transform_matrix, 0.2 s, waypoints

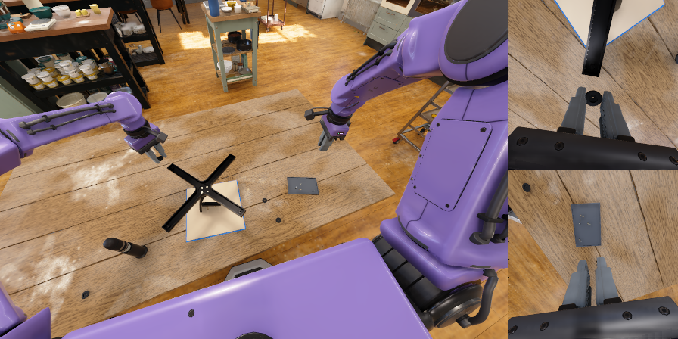R 461 -381 281, 1 0 -100, 98 -17 1, 13. L 592 217 256, -1 0 -100, -67 74 1, 23. Base. Camera 119 -20 753, 54 -15 -83, -27 -96 0
right matrix: 0.174 0.985 0.007 0.461 0.985 -0.174 0.003 -0.381 0.004 0.006 -1.000 0.281; gripper: 0.013
left matrix: -0.744 -0.669 -0.009 0.592 -0.669 0.744 0.001 0.217 0.006 0.007 -1.000 0.256; gripper: 0.023
base: 0.000 0.000 0.000

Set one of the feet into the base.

right matrix: 0.174 0.985 0.006 0.461 0.985 -0.174 0.003 -0.380 0.004 0.005 -1.000 0.282
left matrix: -0.749 -0.662 0.000 0.598 -0.662 0.749 0.001 0.211 -0.001 0.000 -1.000 0.235; gripper: 0.000
